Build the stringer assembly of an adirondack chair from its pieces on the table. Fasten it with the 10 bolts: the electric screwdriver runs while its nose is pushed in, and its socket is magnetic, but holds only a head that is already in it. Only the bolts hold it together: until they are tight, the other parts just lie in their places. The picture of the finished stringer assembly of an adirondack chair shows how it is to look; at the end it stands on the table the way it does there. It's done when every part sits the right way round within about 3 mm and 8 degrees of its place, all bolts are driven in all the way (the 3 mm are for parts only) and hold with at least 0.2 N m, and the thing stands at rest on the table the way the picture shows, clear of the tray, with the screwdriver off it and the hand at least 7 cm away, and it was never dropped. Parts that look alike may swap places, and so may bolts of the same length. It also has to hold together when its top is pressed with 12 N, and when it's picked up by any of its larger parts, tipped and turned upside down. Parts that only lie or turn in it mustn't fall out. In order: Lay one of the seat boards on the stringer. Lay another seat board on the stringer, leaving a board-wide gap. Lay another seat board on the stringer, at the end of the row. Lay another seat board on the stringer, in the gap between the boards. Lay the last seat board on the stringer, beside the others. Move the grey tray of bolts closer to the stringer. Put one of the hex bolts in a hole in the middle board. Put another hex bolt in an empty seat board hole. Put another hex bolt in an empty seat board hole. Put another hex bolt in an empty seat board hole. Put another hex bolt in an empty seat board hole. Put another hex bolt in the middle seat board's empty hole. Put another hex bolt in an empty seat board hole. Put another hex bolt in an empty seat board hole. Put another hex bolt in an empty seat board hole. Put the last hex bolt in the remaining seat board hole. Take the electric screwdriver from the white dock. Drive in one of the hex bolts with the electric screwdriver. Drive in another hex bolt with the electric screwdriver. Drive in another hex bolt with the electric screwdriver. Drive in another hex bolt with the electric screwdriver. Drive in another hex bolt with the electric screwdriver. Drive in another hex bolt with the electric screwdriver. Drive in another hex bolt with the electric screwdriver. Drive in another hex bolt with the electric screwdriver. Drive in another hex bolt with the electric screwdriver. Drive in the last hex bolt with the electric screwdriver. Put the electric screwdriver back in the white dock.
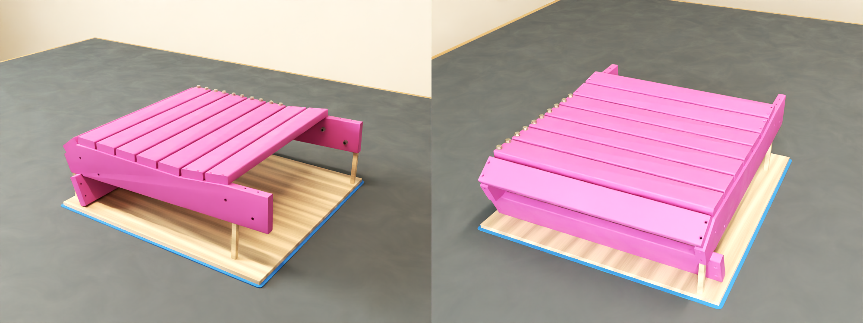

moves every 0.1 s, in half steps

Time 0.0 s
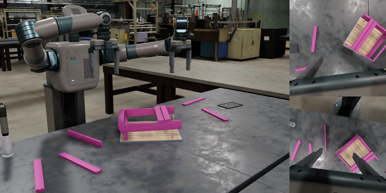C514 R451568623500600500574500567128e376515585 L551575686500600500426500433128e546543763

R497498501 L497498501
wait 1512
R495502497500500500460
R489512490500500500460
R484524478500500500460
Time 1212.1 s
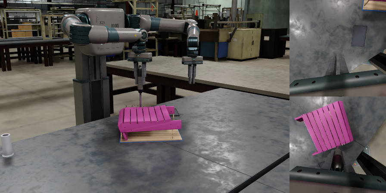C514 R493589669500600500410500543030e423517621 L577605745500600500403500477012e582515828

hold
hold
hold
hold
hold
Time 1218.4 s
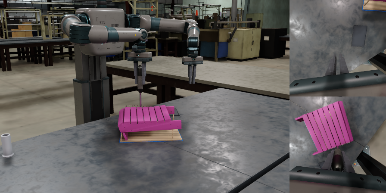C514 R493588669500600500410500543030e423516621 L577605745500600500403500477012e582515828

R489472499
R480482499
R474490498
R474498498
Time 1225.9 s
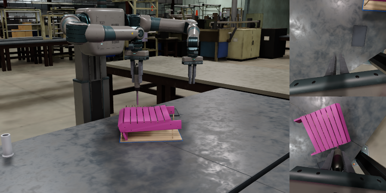C514 R489586669500600500410500543030e420515620 L577605745500600500403500477012e582515828

R496496500
R497500501
R497504501
R497504501
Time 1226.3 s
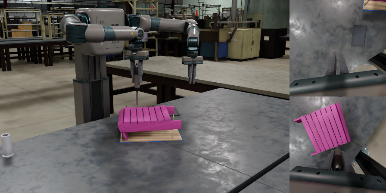C514 R489587669500600500410500543030e419515620 L577605745500600500403500477012e582515828

hold
hold
hold
hold
hold
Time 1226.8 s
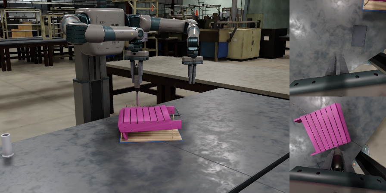C514 R489587669500600500410500543030e419516620 L577605745500600500403500477012e582515828

hold
hold
hold
hold
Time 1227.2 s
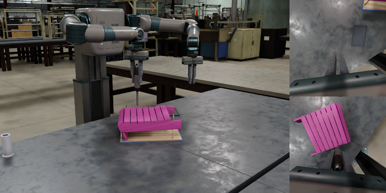C514 R489587669500600500410500543030e419516620 L577605745500600500403500477012e582515828

hold
hold
hold
hold
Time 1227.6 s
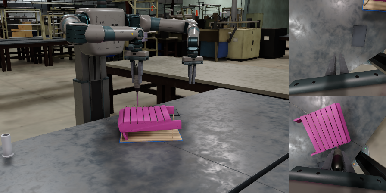C514 R489587669500600500410500543030e419516620 L577605745500600500403500477012e582515828

hold
hold
hold
hold
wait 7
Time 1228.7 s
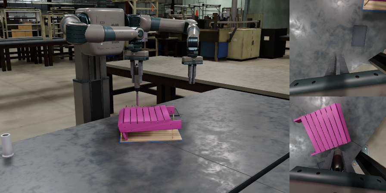C514 R489587669500600500410500543030e419516620 L577605745500600500403500477012e582515828

hold
hold
hold
hold
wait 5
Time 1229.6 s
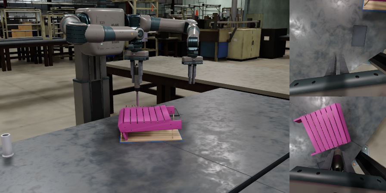C514 R489587669500600500410500543030e419516620 L577605745500600500403500477012e582515828

hold
hold
hold
hold
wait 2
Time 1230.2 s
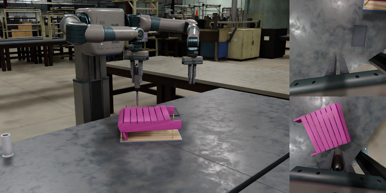C514 R489587669500600500410500543030e419516620 L577605745500600500403500477012e582515828

hold
hold
hold
hold
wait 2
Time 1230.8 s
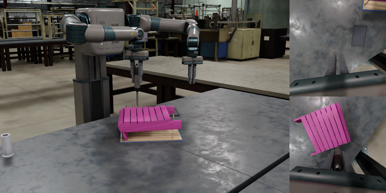C514 R489587669500600500410500543030e419516620 L577605745500600500403500477012e582515828

hold
hold
hold
hold
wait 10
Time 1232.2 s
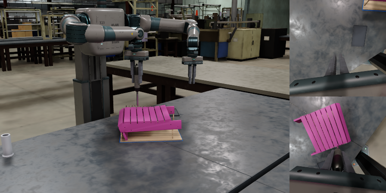C514 R489587669500600500410500543030e419516620 L577605745500600500403500477012e582515828

hold
hold
hold
R498496499
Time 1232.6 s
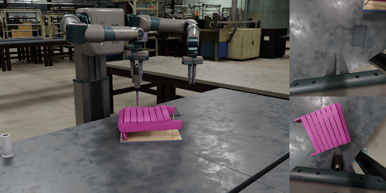C514 R489587669500600500410500543030e419516620 L577605745500600500403500477012e582515828

R498490499
R500482500
R503476508
R506476514
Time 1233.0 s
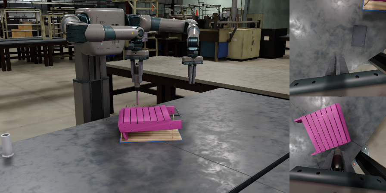C514 R489586669500600500410500543030e420515620 L577605745500600500403500477012e582515828

R507484517
R506492514
R502496510
hold
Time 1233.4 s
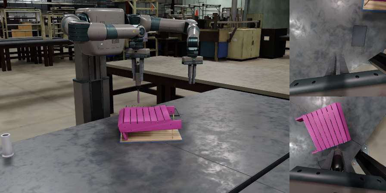C514 R490584671500600500410500543030e422514620 L577605745500600500403500477012e582515828

hold
hold
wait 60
R496498498
R494498495
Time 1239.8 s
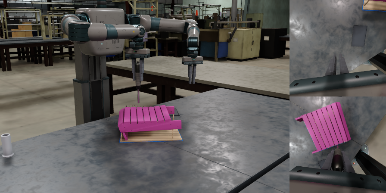C514 R490584671500600500410500543030e422514620 L577605745500600500403500477012e582515828

R492500489
R491502487
R491504487
R492506489
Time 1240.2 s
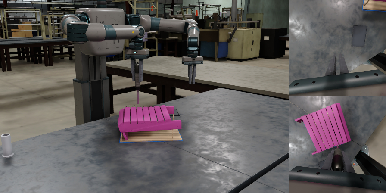C514 R490585669500600500410500543030e421514620 L577605745500600500403500477012e582515828

R493506492
R495506497
R495508497
R496508500
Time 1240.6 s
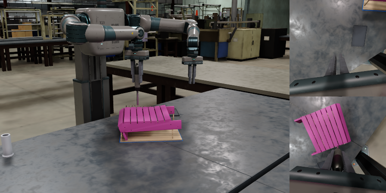C514 R489587668500600500410500543030e420515620 L577605745500600500403500477012e582515828

R496506500
hold
hold
hold
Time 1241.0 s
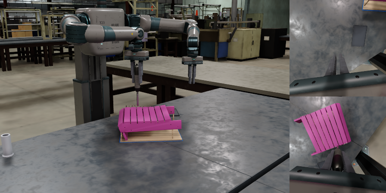C514 R489587668501600500410500543030e419516620 L577605745500600500403500477012e582515828

hold
hold
hold
hold
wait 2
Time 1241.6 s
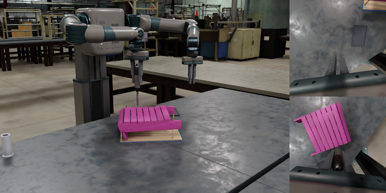C514 R489587668501600500410500543030e419516620 L577605745500600500403500477012e582515828

hold
hold
hold
hold
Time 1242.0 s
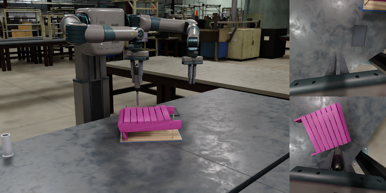C514 R489587668501600500410500543030e419516620 L577605745500600500403500477012e582515828

hold
hold
hold
hold
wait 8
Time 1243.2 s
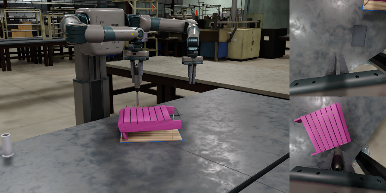C514 R489587668501600500410500543030e419516620 L577605745500600500403500477012e582515828

hold
hold
hold
hold
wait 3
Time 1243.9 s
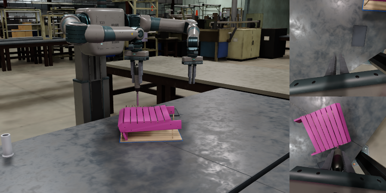C514 R489587668501600500410500543030e419516620 L577605745500600500403500477012e582515828

hold
hold
hold
hold
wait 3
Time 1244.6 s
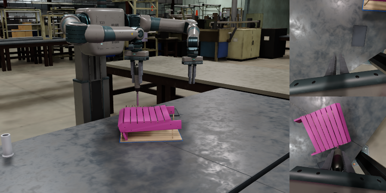C514 R489587668500600500410500543030e419516620 L577605745500600500403500477012e582515828

hold
hold
hold
hold
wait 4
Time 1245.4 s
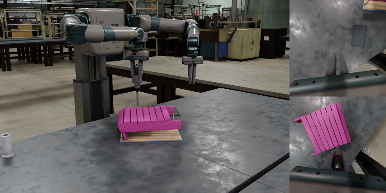C514 R489587668500600500410500543030e419516620 L577605745500600500403500477012e582515828

hold
hold
hold
hold
hold
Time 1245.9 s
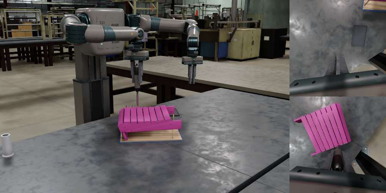C514 R489587668500600500410500543030e419516620 L577605745500600500403500477012e582515828

hold
hold
hold
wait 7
R496504500
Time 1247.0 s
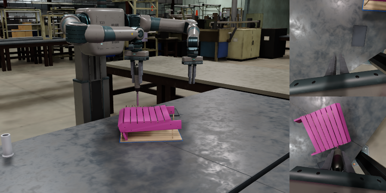C514 R489587668500600500410500543030e419516620 L577605745500600500403500477012e582515828

R496506500
R496508500
hold
R494506499
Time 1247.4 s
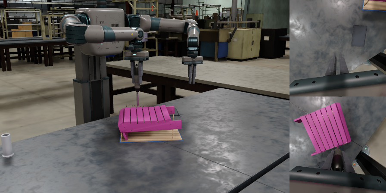C514 R489588668501600500410501543030e419516620 L577605745500600500403500477012e582515828

hold
hold
hold
hold
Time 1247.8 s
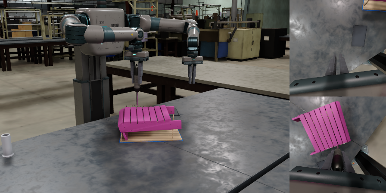C514 R489588669500600502410499543030e418517619 L577605745500600500403500477012e582515827

hold
R497502496
R496500498
R496498498
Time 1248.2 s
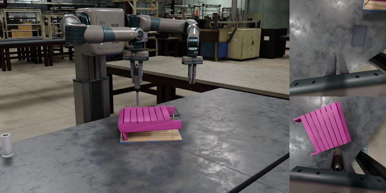C514 R489588668501600501410501543030e418517619 L577605745500600500403500477012e582515827

R496498500
R497498501
hold
hold
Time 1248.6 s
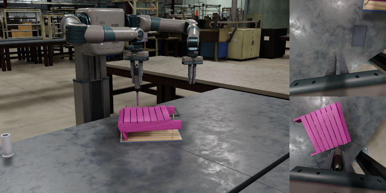C514 R489588668501600500410501543030e419516620 L577605745500600500403500477012e582515827

hold
hold
hold
hold
hold
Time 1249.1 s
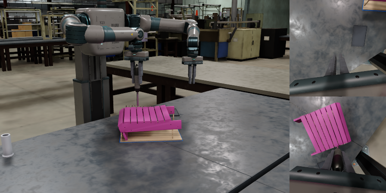C514 R489588668501600500410501543030e419516620 L577605745500600500403500477012e582515828

hold
hold
hold
hold
